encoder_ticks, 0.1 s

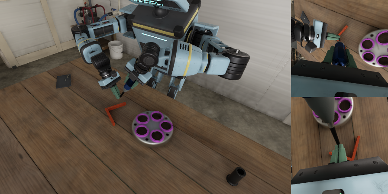R joints 111 32 -92 103 -86 57 -21, 487 -13 128, 1 51 -86, 100 -1 1, 2. L joints 128 40 -93 106 -68 65 -113, 487 72 252, 0 -49 -87, -6 87 -49, 33. Torso joints 397. Base. Camera 962 460 713, -63 -39 -67, -56 83 4
3308,2408,1002,3222,1065,2698,1804,2,3508,2504,994,3256,1271,2785,761,33,397,0,0,2048

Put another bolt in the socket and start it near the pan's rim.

3309,2410,1003,3223,1067,2697,1802,0,3489,2503,1019,3255,1259,2800,610,0,397,0,0,2048
